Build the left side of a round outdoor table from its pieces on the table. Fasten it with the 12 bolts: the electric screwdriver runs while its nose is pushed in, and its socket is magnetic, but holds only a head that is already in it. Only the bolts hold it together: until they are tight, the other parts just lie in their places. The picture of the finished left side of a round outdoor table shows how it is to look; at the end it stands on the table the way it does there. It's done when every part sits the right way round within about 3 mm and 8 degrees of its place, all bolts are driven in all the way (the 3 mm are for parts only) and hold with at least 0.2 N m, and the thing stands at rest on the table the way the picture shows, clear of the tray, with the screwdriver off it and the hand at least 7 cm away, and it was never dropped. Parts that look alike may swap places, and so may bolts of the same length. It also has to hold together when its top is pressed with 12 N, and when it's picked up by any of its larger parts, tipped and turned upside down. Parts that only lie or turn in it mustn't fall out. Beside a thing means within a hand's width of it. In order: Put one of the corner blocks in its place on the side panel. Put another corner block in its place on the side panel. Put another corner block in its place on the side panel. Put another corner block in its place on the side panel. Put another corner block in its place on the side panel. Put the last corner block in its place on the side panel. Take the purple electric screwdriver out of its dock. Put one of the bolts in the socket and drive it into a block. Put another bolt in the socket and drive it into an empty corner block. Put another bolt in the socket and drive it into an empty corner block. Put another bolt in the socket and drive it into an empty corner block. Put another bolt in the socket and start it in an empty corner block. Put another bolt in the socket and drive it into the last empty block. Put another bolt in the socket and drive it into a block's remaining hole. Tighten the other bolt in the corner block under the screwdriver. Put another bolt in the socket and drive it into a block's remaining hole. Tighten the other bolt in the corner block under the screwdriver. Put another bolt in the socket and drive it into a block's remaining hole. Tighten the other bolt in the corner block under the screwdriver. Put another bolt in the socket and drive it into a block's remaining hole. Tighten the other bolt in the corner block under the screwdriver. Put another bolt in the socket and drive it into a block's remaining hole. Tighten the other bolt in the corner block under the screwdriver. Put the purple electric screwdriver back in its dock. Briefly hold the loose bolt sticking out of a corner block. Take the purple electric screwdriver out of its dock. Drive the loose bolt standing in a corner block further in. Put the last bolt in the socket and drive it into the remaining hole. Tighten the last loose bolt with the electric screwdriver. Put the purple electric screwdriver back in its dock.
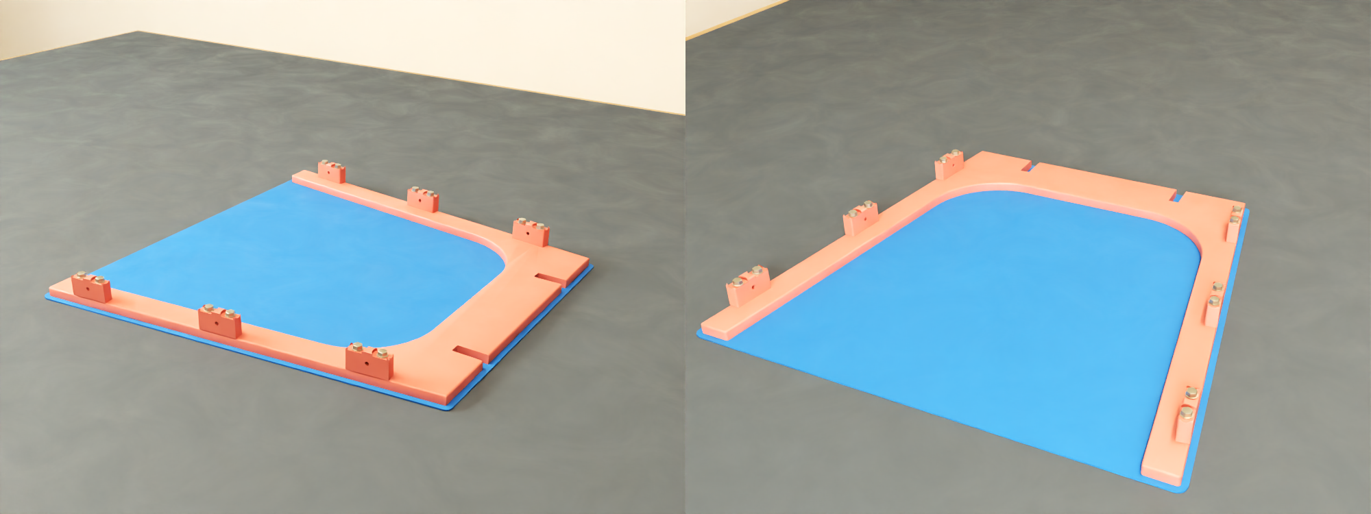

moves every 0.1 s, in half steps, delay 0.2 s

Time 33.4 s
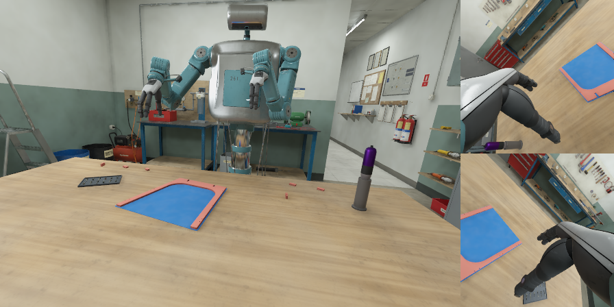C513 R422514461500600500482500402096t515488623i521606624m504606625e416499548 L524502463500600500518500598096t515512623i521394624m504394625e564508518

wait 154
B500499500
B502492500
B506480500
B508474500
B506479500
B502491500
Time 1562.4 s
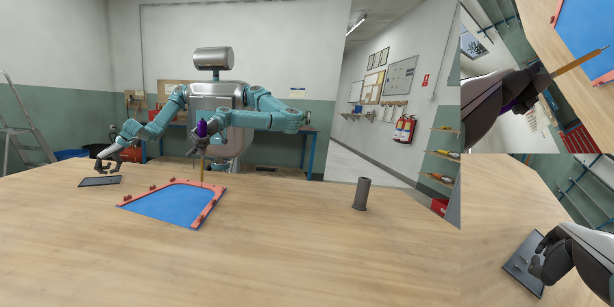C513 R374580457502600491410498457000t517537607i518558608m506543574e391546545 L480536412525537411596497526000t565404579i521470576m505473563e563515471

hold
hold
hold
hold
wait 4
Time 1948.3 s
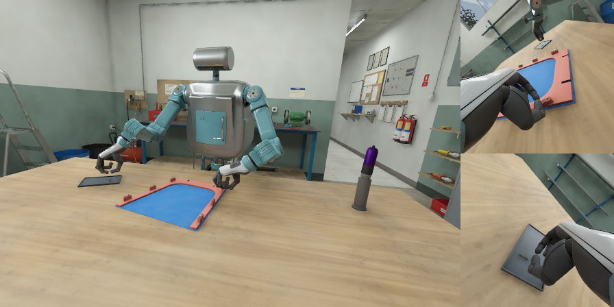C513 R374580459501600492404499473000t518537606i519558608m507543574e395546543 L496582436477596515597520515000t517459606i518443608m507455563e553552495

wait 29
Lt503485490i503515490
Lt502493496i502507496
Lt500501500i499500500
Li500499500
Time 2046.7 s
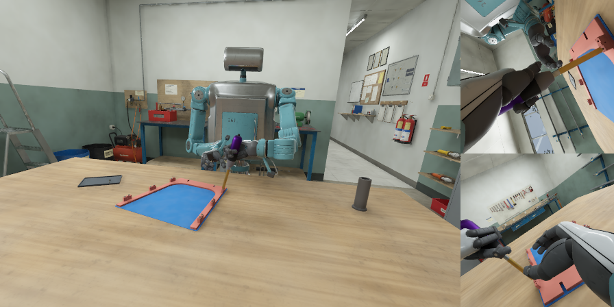C513 R490563450548525416415489448038t515521625i521574626m504574625e448566562 L492545425410523464540519411000t565404579i521468578m506472565e570537484

R512510482499500498500t500497501i500501501m500499501
R514510478t499494501i500502501m500500501
R514510476499500498500
R514512476i500501500
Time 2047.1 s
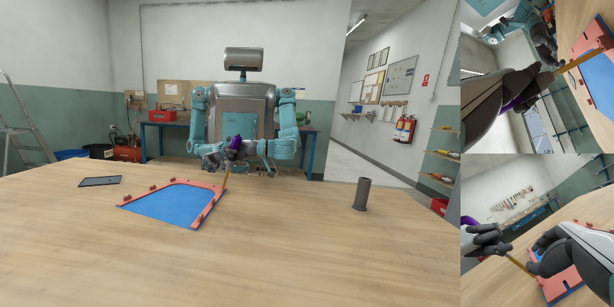C513 R492564446549524416415490448028t516527624i521569625m504571625e451566559 L492545425410523464541519411000t565404579i521468578m506472565e570537484

R511510480t500499500
R509508485499500498500
R508506492
hold
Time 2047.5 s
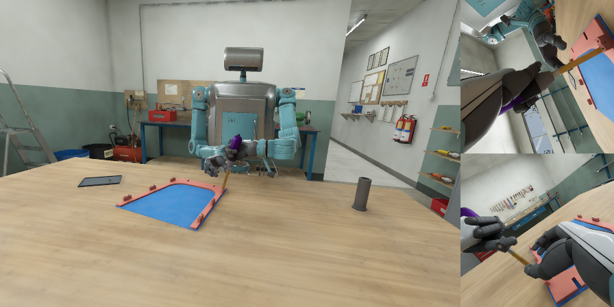C513 R495566441549523416415490448034t515523624i521571626m504571626e454566555 L492545425410523464541519411000t565404579i521468578m506472565e570537484

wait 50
Rt500501500i500498500m500498500
R501500497m500499500
R501500493t501506499i500496499m500498499
R505500491t501510499i499494499m500497499
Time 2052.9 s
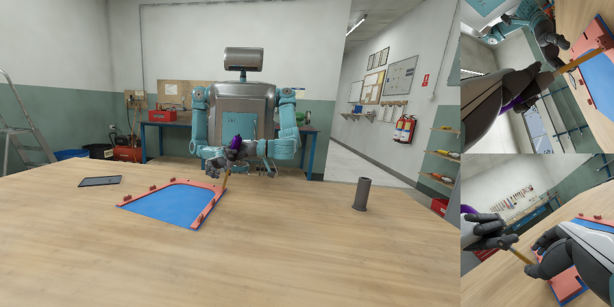C513 R495567441549523416415490448033t515523624i521570626m504570626e455566555 L492545425410523464540519411000t565404579i521468578m506472565e570537484

R505500491t501510498i499494499m500496499
R505502491t500508498i500495499
R505504491t499495501i500502501m500500501
R505502491m500501501
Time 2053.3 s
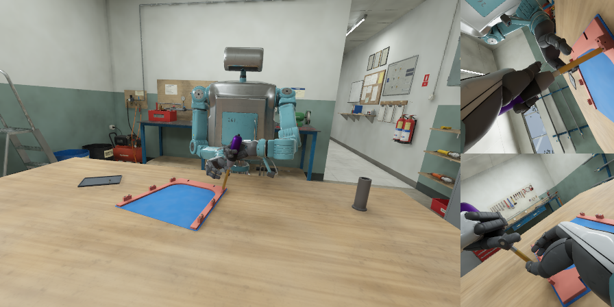C513 R496567439549523416415490448018t516532623i521564624m504567625e456566553 L492545425410523464540519411000t565404579i521468578m506472565e570537484

R505502491i500504501
R505502491
R505502491
R505502491
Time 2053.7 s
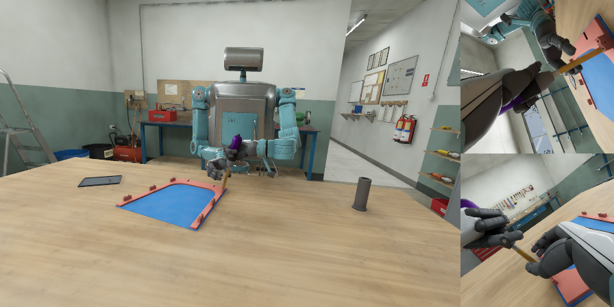C513 R497568437549523416415490448025t515527624i521567625m504567625e457566551 L492545425410523464540519411000t565404579i521468578m506472565e570537484

R503502492
R502502495
hold
hold
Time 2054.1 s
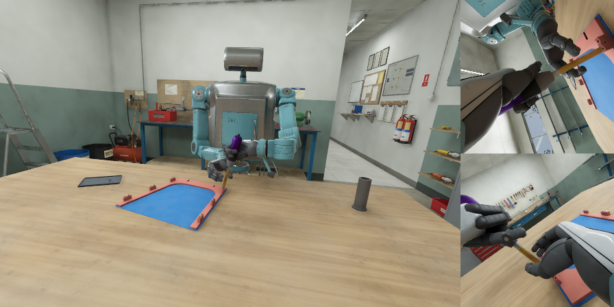C513 R498568435549523416415491448026t515526624i521567625m504567625e458565549 L492545425410523464540519411000t565404579i521468578m506472565e570537484

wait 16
Rt500501500i500499500m500499500
hold
R503500501t501506499i500496499m500498499
Rt501509498i500494499m500497499
Rt501509498m500497499
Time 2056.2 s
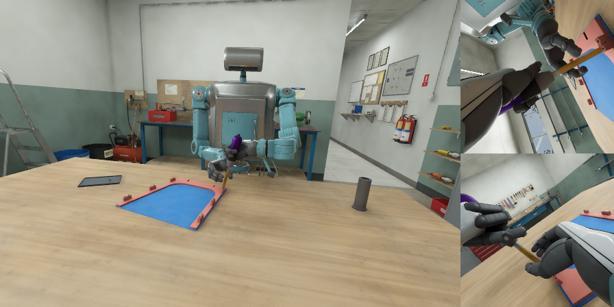C513 R498568435549523416415490448023t515528624i521566625m504566625e458565549 L492545425410523464540519411000t565404579i521468578m506472565e570537484

Ri500496499
Rm500498500
Rt500503500i500498500m500498500
Ri500499500
Ri500498500m500498500
Rt499494502i500503501m500501501 L498500501
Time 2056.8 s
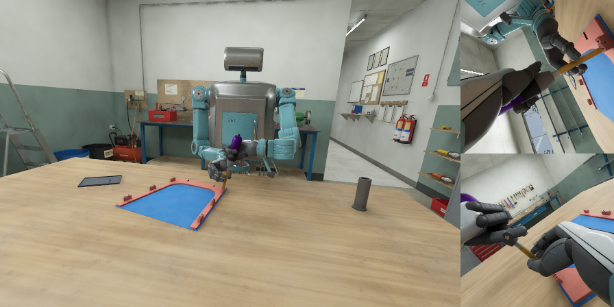C513 R499568435549523416415490448010t516536623i521559624m504561624e458565550 L492545425410523464540519411000t565404579i521468578m506472565e569537484

Rt499495501i500499501m500497501
Ri500503501m500496501
Rm500495500
Rm500495500
R500500500t500501500i500499500m500499499
Rt501505499i500496499m500498499
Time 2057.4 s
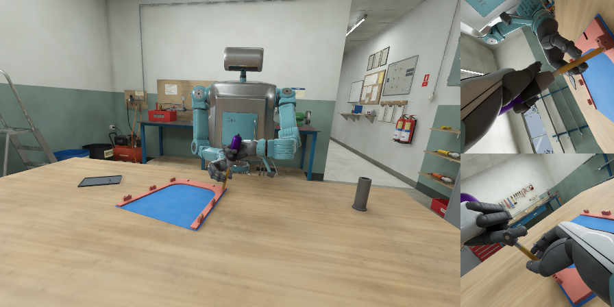C513 R498568435549523416415490448014t515531624i521562625m504558626e458565549 L492545425410523464540519411000t565404579i521468578m506472565e569537484

Rt501509498i500493498m500497498
hold
hold
Rm500496498
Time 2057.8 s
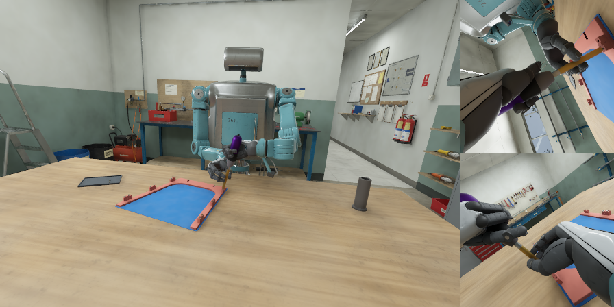C513 R498568435549523416415490448007t515536624i521558624m504557625e458565549 L492545425410523464541519411000t565404579i521468578m506472565e569537484

hold
Rt500505498
Ri500497499
hold
hold
hold
hold
hold
hold
Rt500505499
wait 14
Rt501506499
hold
hold
Ri500496499
hold
hold
Rm501496499
hold
hold
hold
hold
hold
hold
Ri499497499
hold
Rt501506498
hold
hold
hold
hold
hold
hold
hold
hold
hold
hold
hold
Rt502515494i500491497m500493496
Rt503525489i499484494m500489495
Rt503529486i499482492m500488494
Ri499482492m500487494
Ri500482492
hold
Ri502481492
